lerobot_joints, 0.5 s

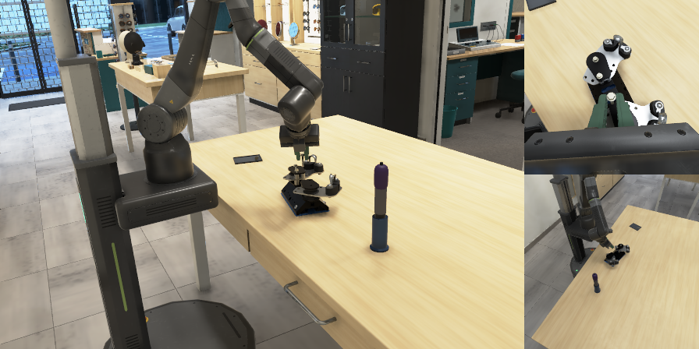R joints 41 38 96 43 58 -124, 418 -208 170, 34 47 -82, 82 -57 2, 13. Torso joints 480. Base. Camera -254 -1373 619, 39 85 -35, 90 -44 -7
{"j1.pos": 41.3, "j2.pos": 37.7, "j3.pos": 96.2, "j4.pos": 42.5, "j5.pos": 57.9, "j6.pos": -123.8, "grip.pos": 12, "t1.pos": 479.7, "forward.pos": 0.0, "left.pos": 0.0, "turn_left.pos": 0.0}

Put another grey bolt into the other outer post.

{"j1.pos": 51.8, "j2.pos": 48.2, "j3.pos": 87.7, "j4.pos": 47.9, "j5.pos": 68.2, "j6.pos": -134.4, "grip.pos": 0, "t1.pos": 479.8, "forward.pos": 0.0, "left.pos": 0.0, "turn_left.pos": 0.0}
